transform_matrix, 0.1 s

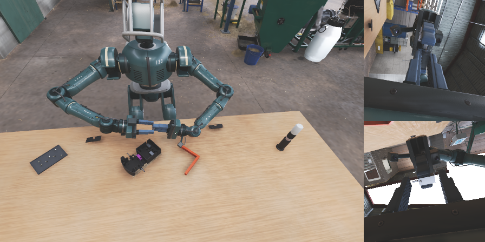R 449 -9 176, 1 98 -19, -100 1 0, 47. L 448 9 174, -8 -98 21, 0 21 98, 12. Base. Camera 1005 12 863, -64 15 -75, 16 99 6
right matrix: -0.004 -1.000 0.007 0.449 -0.195 0.008 0.981 -0.009 -0.981 0.003 -0.195 0.176; gripper: 0.047
left matrix: 0.997 0.001 -0.082 0.448 -0.080 0.206 -0.975 0.009 0.016 0.979 0.206 0.174; gripper: 0.012
base: 0.000 0.000 0.000

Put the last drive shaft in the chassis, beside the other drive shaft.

right matrix: -0.004 -1.000 0.007 0.451 -0.195 0.007 0.981 -0.008 -0.981 0.003 -0.195 0.177
left matrix: 0.997 0.001 -0.082 0.448 -0.080 0.207 -0.975 0.009 0.016 0.978 0.206 0.174; gripper: 0.009
